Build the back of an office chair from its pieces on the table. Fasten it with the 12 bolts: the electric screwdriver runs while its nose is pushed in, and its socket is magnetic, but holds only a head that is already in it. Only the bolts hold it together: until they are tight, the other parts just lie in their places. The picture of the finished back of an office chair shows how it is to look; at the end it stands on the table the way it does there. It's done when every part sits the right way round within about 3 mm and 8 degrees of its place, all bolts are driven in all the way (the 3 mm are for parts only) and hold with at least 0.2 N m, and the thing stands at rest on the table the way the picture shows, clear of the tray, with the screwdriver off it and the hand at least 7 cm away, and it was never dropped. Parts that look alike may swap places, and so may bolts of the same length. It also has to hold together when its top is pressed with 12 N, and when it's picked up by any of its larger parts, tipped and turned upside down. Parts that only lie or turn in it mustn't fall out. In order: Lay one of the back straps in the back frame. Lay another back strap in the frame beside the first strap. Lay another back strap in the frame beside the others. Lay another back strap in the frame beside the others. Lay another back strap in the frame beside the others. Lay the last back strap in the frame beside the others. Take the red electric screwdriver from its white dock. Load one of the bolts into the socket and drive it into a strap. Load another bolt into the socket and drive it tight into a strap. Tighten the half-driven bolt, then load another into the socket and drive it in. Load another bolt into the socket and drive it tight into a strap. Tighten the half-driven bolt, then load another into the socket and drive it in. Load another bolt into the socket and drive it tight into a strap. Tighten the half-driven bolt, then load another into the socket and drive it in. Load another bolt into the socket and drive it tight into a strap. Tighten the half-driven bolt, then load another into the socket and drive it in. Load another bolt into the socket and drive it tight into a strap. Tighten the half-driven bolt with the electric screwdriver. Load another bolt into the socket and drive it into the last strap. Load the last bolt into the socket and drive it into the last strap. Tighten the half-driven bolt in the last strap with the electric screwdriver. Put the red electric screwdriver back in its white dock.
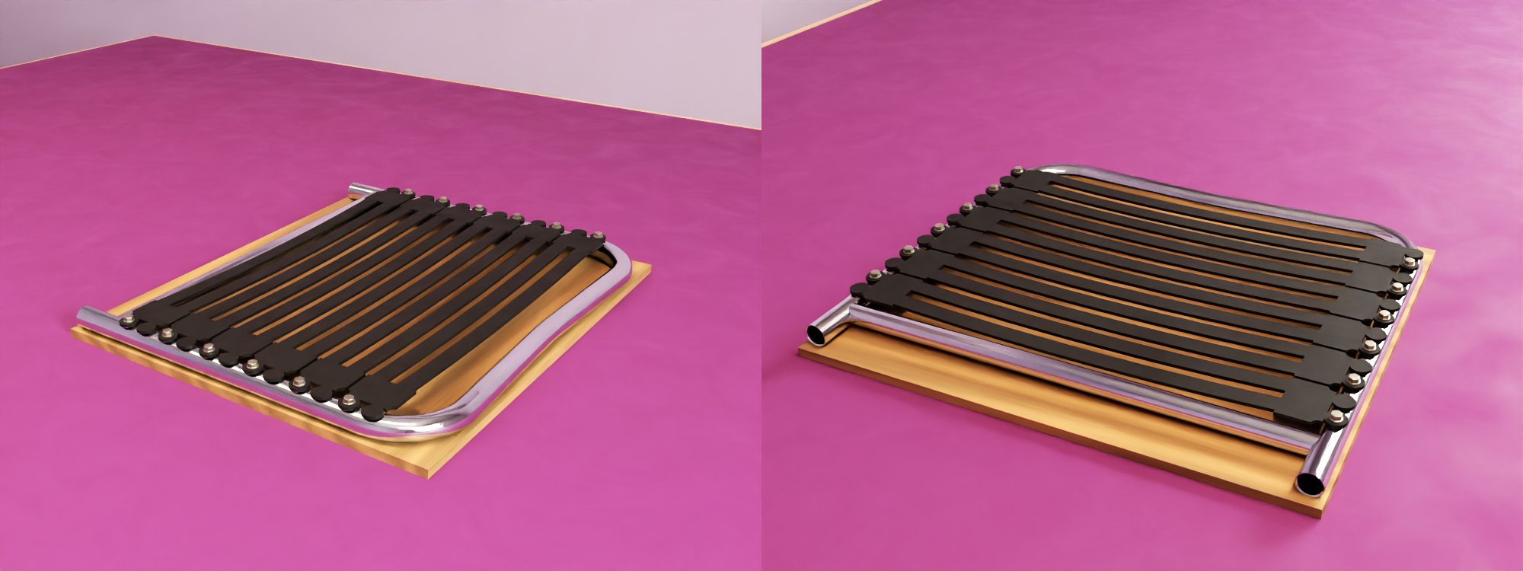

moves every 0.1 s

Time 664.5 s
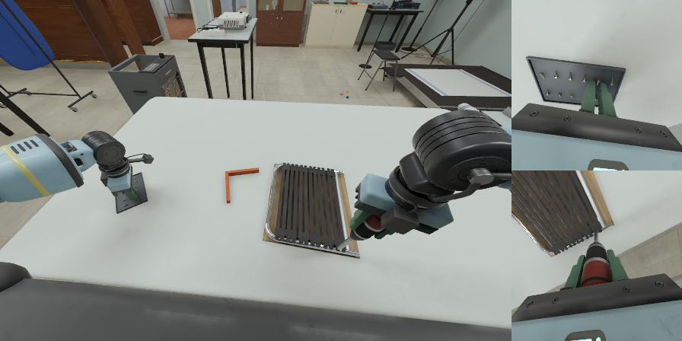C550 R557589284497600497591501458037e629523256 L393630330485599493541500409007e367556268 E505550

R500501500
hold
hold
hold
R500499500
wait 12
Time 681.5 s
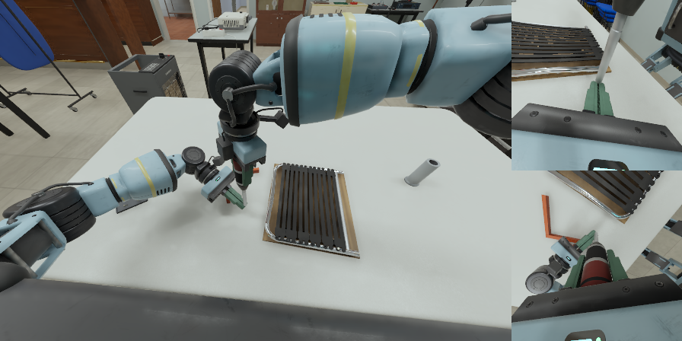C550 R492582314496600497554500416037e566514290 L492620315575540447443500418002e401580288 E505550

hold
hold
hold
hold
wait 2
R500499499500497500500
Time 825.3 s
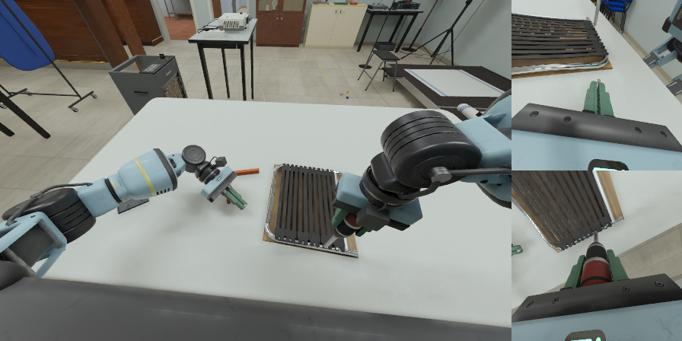C550 R549590285498600497591501458037e623521264 L492622315572548450443500418002e400581288 E505550

hold
hold
hold
L500500500
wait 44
R500500500
R500502501
R501503502
R501502501
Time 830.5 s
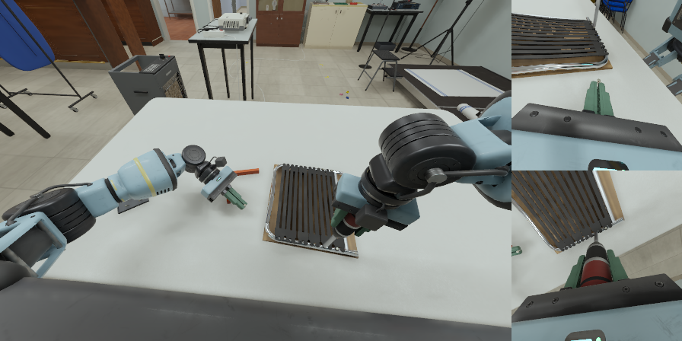C550 R549591286498600497591501458037e623522265 L492622315572548450443500418002e400581288 E505550

R501502500
R500503500
R500504500
R500504500
hold
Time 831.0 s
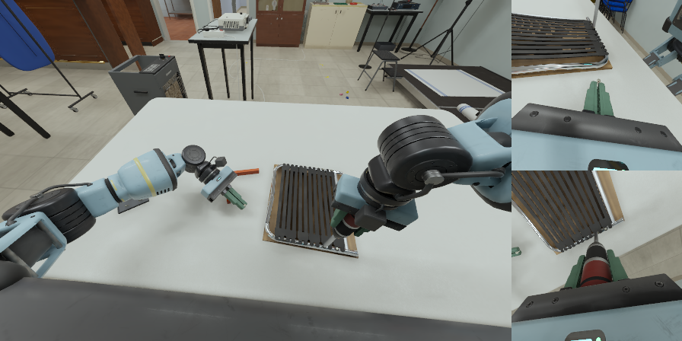C550 R549592286498600497591500458037e623522265 L492622315572548450443500418002e400581288 E505550

R500503499
hold
R500504500e499499500
R500505499
hold
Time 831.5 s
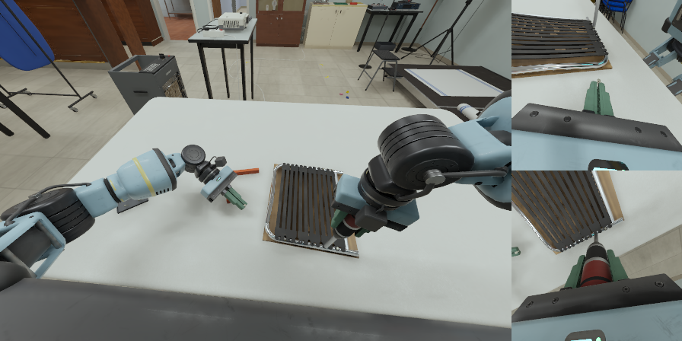C550 R549591286498600497591500458037e622521265 L492621315572548450443500418002e400581288 E505550

R500499501501500500500 L500500501
hold
R501500500500500500500
hold
hold
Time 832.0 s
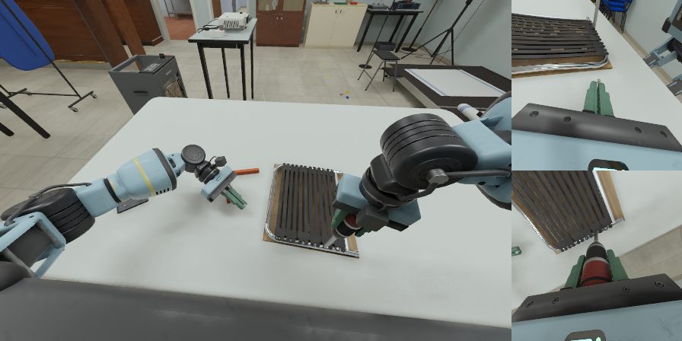C550 R549591286497600497591501458037e623521264 L492621315572548450443500418002e400581288 E505550

hold
R500500500
R500498500
R500496500
hold
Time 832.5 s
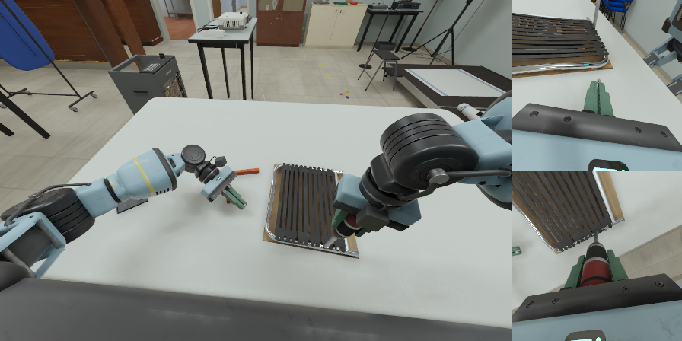C550 R549591285498600497591501458037e622521264 L492622315572548450443499418002e400581288 E505550

hold
hold
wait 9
R500498500
R500495500500498500500
R500493500500496500500
